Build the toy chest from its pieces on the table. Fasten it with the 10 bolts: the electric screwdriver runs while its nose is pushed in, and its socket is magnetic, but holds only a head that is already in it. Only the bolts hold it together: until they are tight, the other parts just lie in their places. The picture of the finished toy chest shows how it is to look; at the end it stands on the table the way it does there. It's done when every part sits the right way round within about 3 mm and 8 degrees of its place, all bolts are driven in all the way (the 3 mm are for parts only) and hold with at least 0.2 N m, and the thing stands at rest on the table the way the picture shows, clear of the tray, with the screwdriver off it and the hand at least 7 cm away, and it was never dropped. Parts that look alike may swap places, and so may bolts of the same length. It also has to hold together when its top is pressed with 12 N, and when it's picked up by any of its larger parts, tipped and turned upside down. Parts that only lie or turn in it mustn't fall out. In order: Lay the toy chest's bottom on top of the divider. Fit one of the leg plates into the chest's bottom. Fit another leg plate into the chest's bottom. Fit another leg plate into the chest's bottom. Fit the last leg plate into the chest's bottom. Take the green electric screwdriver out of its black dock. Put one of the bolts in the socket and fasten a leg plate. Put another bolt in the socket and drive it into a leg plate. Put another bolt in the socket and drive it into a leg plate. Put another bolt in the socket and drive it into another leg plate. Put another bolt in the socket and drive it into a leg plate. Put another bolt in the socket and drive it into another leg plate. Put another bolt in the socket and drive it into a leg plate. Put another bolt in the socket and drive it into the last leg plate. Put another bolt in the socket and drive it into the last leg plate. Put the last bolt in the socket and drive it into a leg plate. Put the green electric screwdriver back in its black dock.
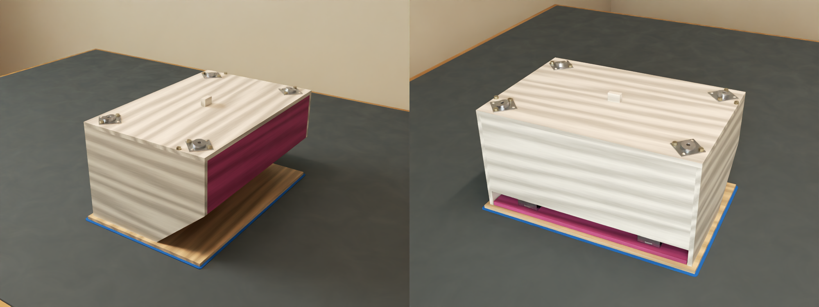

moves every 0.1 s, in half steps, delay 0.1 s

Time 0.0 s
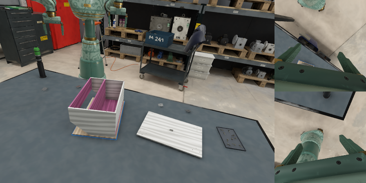C530 R343575570500600500402500482110e286503610 L466548569499600499598501519110e442518632

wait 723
B501501499
B503503498
B505505497
R502500499 L502500499 B506507496
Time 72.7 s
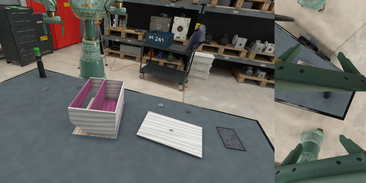C530 R344575570500600500401500483110e287503610 L467548568500600499598501518110e443518631

B508508495
B511510494
B512512493
B514514492
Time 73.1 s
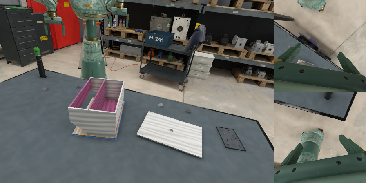C530 R347576567500600500401500485110e291503608 L470548563500600499599501517110e447518627

B516516491
B517518490
B519519489
B521520488
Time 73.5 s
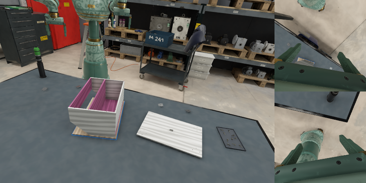C530 R354575562500600500401500488110e298503605 L476548553499600499599501513110e454518619

B522522487
B523524486
B525525486
B526526485
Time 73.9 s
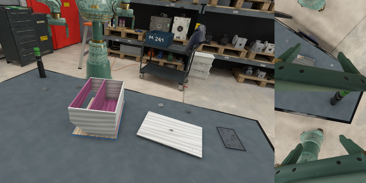C530 R361575555500600500400500492110e306503601 L483548542499600499600501509110e464518609

B527527484
B529528483
B530529483
B530530483
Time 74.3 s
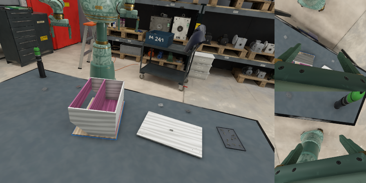C530 R369576546500600500400500497110e317503595 L491548527499600499600501504110e474518595

B531530482
B532531481
B532532481
B532532481
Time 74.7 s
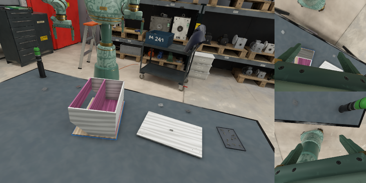C530 R378576537500600500400500502110e328503588 L498548510499600499600501499110e486518580

B533532481
B533533481
L500500500 B533533481
B533532481
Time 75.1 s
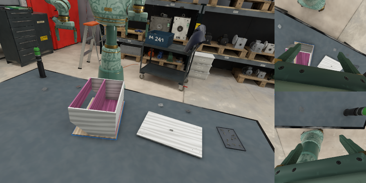C530 R386575527500600500400500507110e340503580 L504548495499600499600501494110e496518563

B533532481
B532532481
B532532481
B532531482
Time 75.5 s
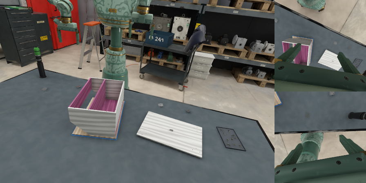C530 R394575515500600500401500514110e351503572 L511548475499600499599501487110e506518545

B531531482
B530530483
B530529483
B529528483
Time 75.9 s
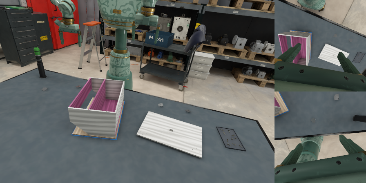C530 R400575505500600500402500518110e360503563 L515548460499600499599501483110e514518529

B527527484
B526526485
B525525485
B524524486
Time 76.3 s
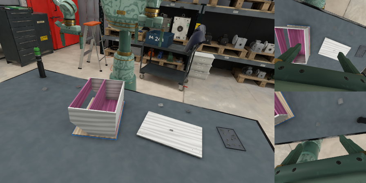C530 R406575496500600500403500523110e369503555 L518548446499600499598501478110e521518514

B522522487
B521520488
B519519489
B517518490
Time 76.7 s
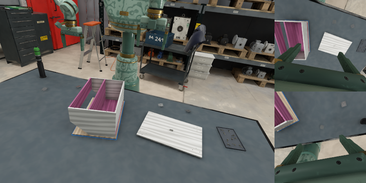C530 R410576488500600500404500526110e375503549 L520548434499600499597501475110e525518502

B516516491
B515514492
B512512493
B510511493
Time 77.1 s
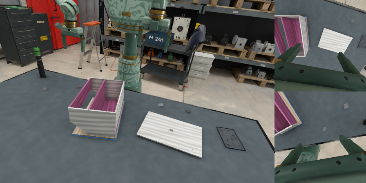C530 R412576482500600500404500529110e379503544 L521548425499600500596501472110e528518493

B509509495
B507507496
B505505497
hold
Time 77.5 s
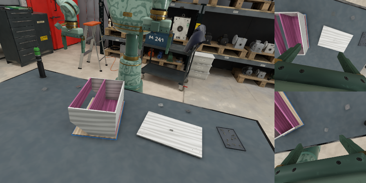C530 R414575480500600500405500530110e381503542 L522548421499600499596501471110e529518489

B501501499
hold
hold
hold
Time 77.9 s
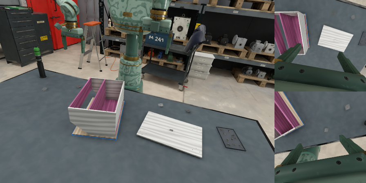C530 R414575480500600500405500530110e381503541 L522548421499600499596501471110e530518489

hold
hold
hold
hold
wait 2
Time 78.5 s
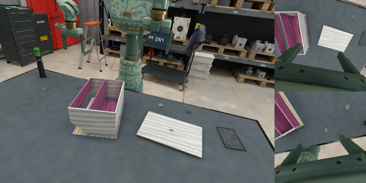C530 R414575480500600500405500530110e381503542 L522548421499600499596501471110e530518489

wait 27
L493498496498504501500
L478498488497514503500
L459496481496526507500
L442498476497536509500
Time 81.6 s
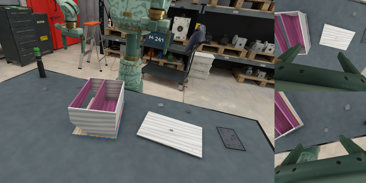C530 R414575480500600500405500530110e381503542 L517547419497600498592502461110e531518487

L432502475497544509500e529486464
L427510479497552511500e540484459
L433524485499556511500e545480455
L448538493503556510500e549476454
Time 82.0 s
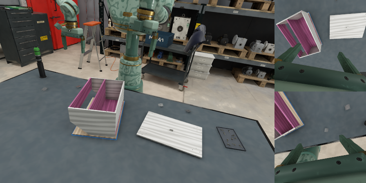C530 R413575480500600500405500530110e381503542 L502550415490599499572507431110e538514478

L472554498507552508500e554472452
L503566497510544505500e559468453
L539576492509534503500e562466456
L574578483508524500500e565464461
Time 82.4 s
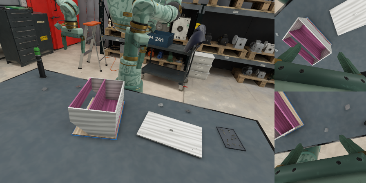C530 R413576480500600500405500530110e381503542 L504566413489599511544515411110e549507468

L607574474504516499500e565460466
L631562464499506498500e565460472
L647548455494498495500e562462477
L654536451491494492500e557466481
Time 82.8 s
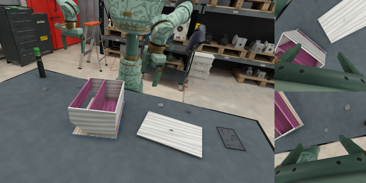C530 R414576480500600500405500530110e381503542 L527577407492599511541514410110e561499462

L650520452489492493500e550470487
L635508457487492491500e541474492
L609500467487494491500
L577498478490496495500
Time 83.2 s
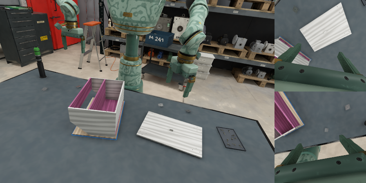C530 R414575480500600500405500530110e381503541 L556580398498600503546504411110e570494460

L542498487495496497500e512490498
L515498495
hold
hold
